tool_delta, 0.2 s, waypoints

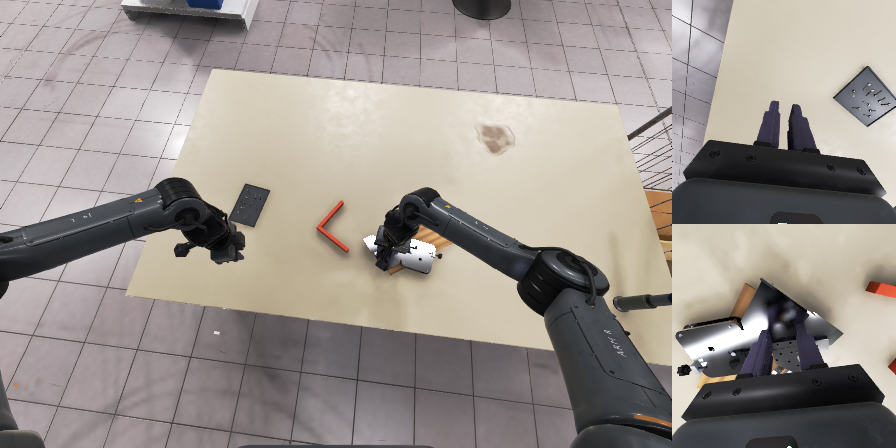R 162 851 245, 0 100 0, -95 0 31, 35. L -273 746 203, 0 100 0, -17 0 99, 16. Base. Head 0 69. Camera 891, 0 93 36, 100 0 0

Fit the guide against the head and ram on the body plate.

R501499500500500500495 L500500500 B500500500 E500500
